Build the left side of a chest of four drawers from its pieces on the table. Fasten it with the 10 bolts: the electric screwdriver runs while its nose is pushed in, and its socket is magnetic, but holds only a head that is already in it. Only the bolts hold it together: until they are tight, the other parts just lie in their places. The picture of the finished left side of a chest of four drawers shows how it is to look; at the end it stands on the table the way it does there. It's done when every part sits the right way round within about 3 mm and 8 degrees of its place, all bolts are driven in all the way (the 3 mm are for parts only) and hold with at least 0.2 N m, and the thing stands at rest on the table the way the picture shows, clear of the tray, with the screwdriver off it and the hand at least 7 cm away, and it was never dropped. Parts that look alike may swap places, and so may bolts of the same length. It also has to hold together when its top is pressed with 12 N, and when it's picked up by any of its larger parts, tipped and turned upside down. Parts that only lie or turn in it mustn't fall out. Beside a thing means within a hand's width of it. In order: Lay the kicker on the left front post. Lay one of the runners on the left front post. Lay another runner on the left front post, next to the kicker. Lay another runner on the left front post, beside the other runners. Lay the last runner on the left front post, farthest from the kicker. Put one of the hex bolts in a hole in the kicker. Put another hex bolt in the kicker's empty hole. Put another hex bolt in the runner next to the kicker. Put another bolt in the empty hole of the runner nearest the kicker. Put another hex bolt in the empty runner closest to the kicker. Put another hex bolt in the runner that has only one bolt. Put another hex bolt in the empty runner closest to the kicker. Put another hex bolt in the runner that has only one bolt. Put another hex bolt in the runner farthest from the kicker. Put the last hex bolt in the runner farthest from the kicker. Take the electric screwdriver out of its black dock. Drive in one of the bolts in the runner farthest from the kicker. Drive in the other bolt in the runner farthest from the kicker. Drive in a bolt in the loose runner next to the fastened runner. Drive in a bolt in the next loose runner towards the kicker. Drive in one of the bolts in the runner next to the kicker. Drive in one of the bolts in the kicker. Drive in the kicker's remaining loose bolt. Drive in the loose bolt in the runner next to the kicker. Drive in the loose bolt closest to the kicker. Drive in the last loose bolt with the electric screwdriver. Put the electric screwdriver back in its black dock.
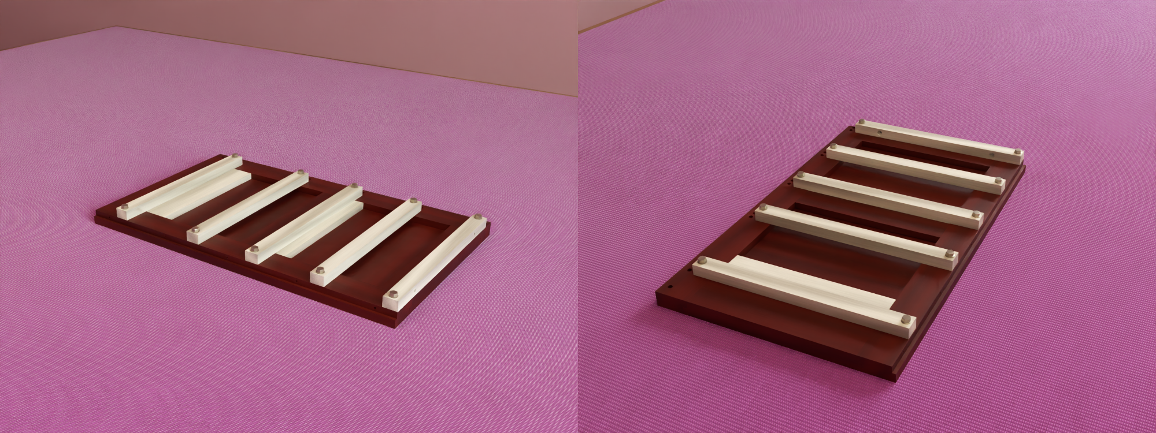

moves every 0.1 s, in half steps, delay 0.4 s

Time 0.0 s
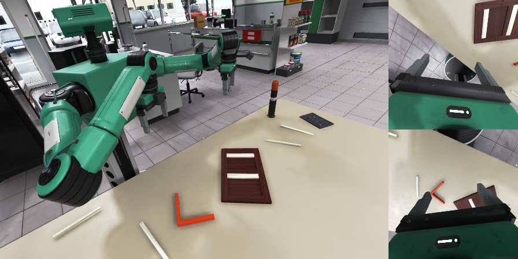C533 R457588400500600500541500591110e423573324 L534590469500600500460500409110e516574551

R498498501 L498498501
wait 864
R497500499
R496512487500504500500e479498486
R493526471500510500460e453490470
R491542450500516500460e424480457
R489552438499520498460e404468452
R488562428499522498476e394470455 Le499498498
R488566422500524500500e396490463
R488570420500524500500 Le503506495
R490568419500524500500e412526479
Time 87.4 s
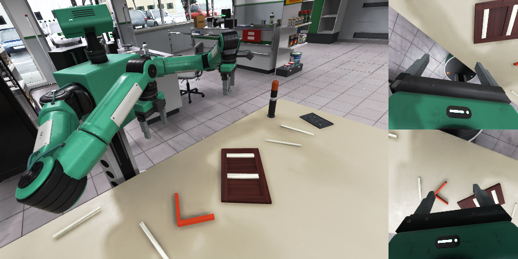C533 R456593394499600500547500588080e414570318 L534590469500600500460500409110e516574551

R490570419500526500500
R490566421499526498500
R487572423499524498500
R488572420500524500500
R490572421498526501500
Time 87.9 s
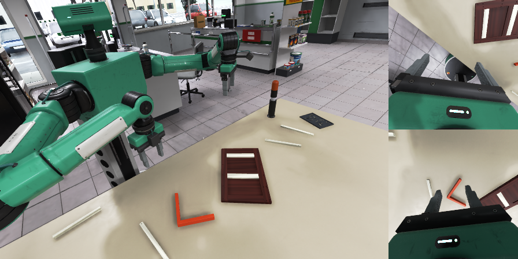C533 R454612373499600500565500576056e387571309 L534591469500600500460500409110e516574551

R490570428497524499500
R491566438499522498500
R492560452500520500500
R496552472500514500500
R497544490497508499500
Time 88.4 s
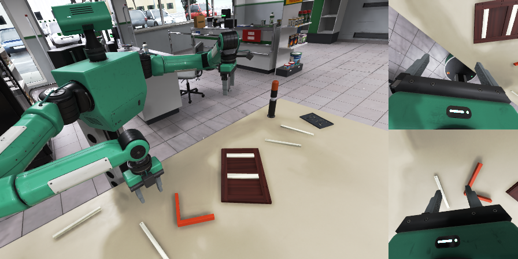C533 R451632351500600500581500558056e368574308 L534590469500600500460500409110e516574551

R498526501
R499508504
R499498503500500500500
hold
hold
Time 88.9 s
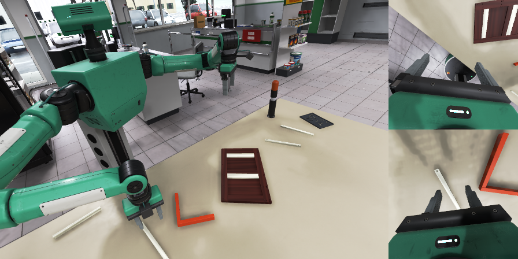C533 R449649340500600500589500545056e363578309 L534590469500600500460500409110e516574551

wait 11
R501498502500500500476
R500502492500492500500
R500510473500482500500
R500518460500474500500
R502524458500468500500
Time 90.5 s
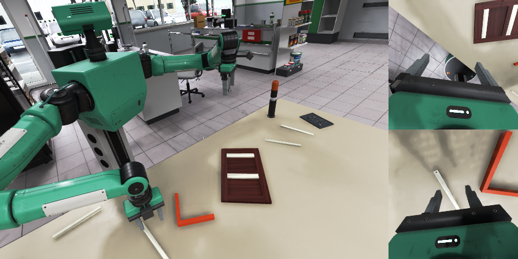C533 R449649341500600500589500545053e363578309 L534590469500600500460500409110e516574551

R501526468500472500500
R500528485500484500500
R499524498499492498500
R499516503500498500490
R499510503500500500500
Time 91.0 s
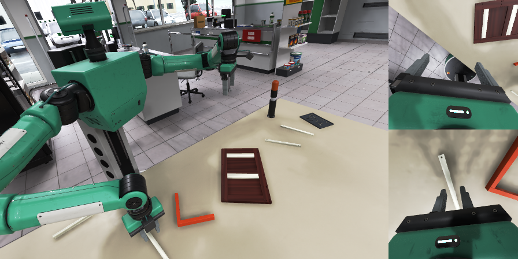C533 R450654331500600500577500564032e362578309 L534590469500600500460500409110e516574551

R499506503
hold
hold
R498498501498500501478
hold
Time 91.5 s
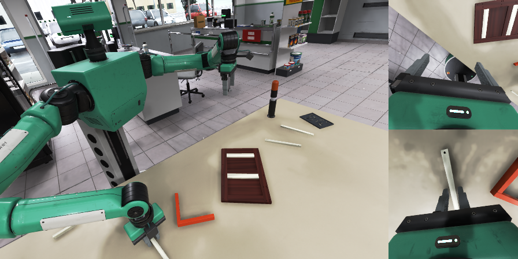C533 R450659331500600500575500567022e362580309 L534590469500600500460500409110e516574551

R501498502
hold
hold
hold
hold
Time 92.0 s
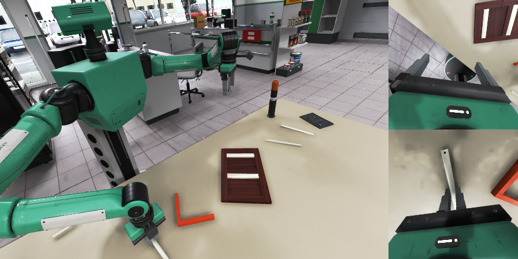C533 R450659331499600500575501567012e362580309 L534590469500600500460500409110e516574551

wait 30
R498488501 L504506499
R498468501 L517522495e500492500
R501452502500506500500 L534542489500500500460e501480504
R501444504500516500500 L550560487500500500460e503470501
R509450508500526500500 L559572482500500500460e505484490
R526458511500534500500e527494498 L565576480499500498474
R537474518500536500500 L567582479
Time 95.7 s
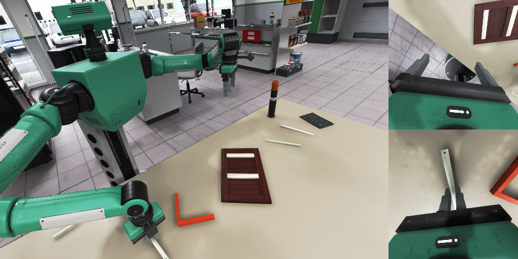C533 R450655331500600499575501566012e362578309 L537593467500600500459500409110e516571552

R546478519500536500500 L569582479497502499500
R544486522500538500500 L567588479
R546486521499538498500 L569582479
R546488521499538498500 L567582479
R546488521500536500500 L564582478
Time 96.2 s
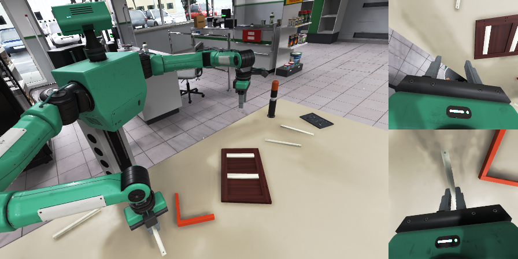C533 R456645333500600500590500543012e368578309 L553614462500600501459501409056e518573545

R546490521500536500500 L557580480
R546492521499536498500 L547572483
R546492521499536498500 L532564488
R546492521500538500500 L513552496
R546494521500538500500 L500538500
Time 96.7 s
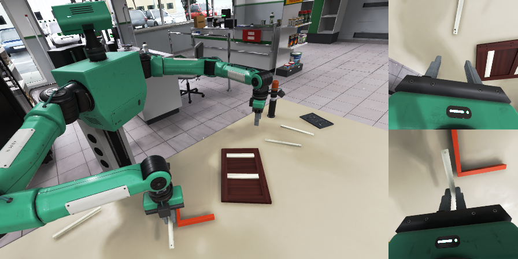C533 R468642338499600500599501513012e379580310 L570634456499600501458500409056e519580534

R548494521499538498500 L499516503
R548494521499536498500e555502516
R548494521500536500500
R546494521500536500500
R546496521499536498500
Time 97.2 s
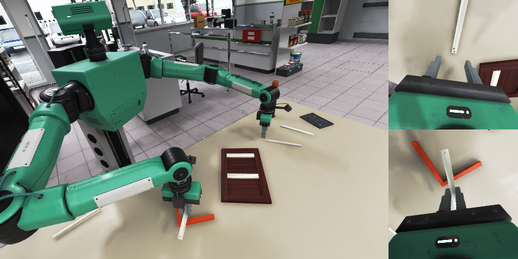C533 R481641343499600500597501478012e393583312 L577650453500600500458500409056e518587525

R546496519499538498500
R546496519500538500500
R546496521500536500500
R548496521499536498500
R546496519499536498500
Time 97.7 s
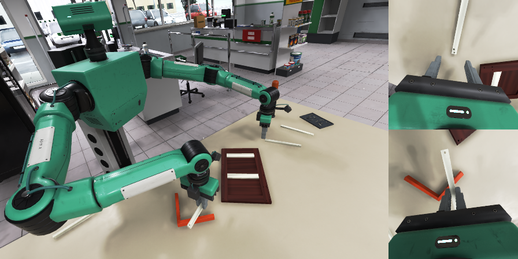C533 R494640348500600500584500446012e406584317 L577651453500600500458500409056e518587525

R546498519499538498500
R546498519500538500500
R548500521500538500500
R548500521497536499500
R546502521497536499500 L496496501
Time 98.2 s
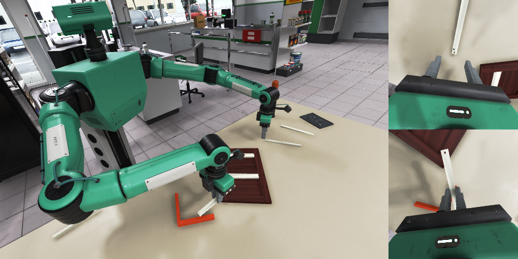C533 R508639353500600501557500418012e421586325 L577651453500600500458500409056e518587525

R544502522500536500500 L496496501
R546506519500538500500
R543512518499538498500
R538520515499536498500
R526530511499532498500
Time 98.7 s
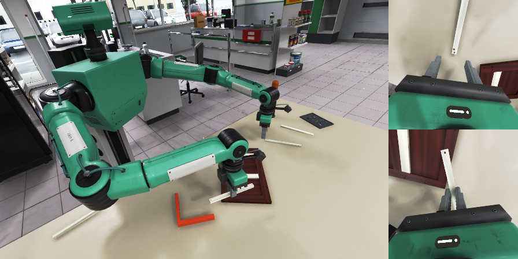C533 R520640358500600500529500404012e431587332 L577651453500600500458500409056e518587526

R510542505499526498500
R501548502499516498500
R498542501500506500500
R498526501
R498510501
